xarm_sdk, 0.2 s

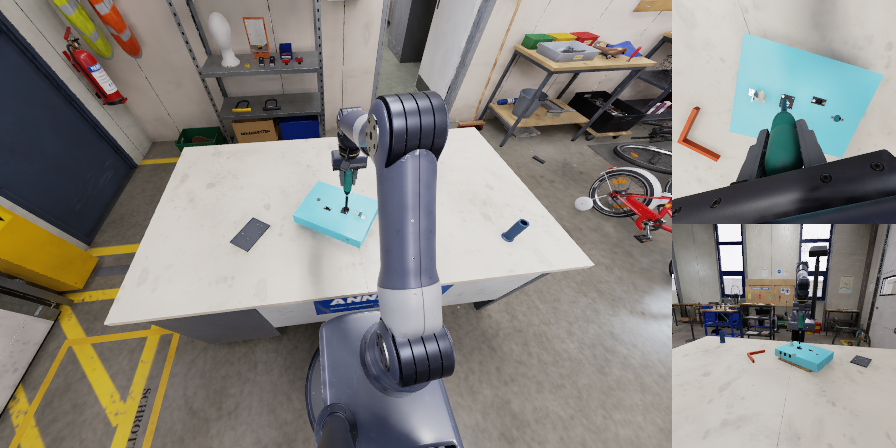R 598 43 244, 0 0 -100, -1 100 0, 31. Base. Head -6 54. Camera 15 146 801, 58 -6 -81, -10 -99 0
arm.set_servo_cartesian([598.2, 43.2, 243.7, -180.0, -0.2, -179.4])
arm.set_gripper_position(241)
base.move(0.0, 0.0, 0.0)
head.move(-5.9, 53.9)

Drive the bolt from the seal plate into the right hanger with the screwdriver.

arm.set_servo_cartesian([598.2, 43.0, 244.6, -180.0, -0.2, -179.4])
arm.set_gripper_position(8)
base.move(0.0, 0.1, 0.0)
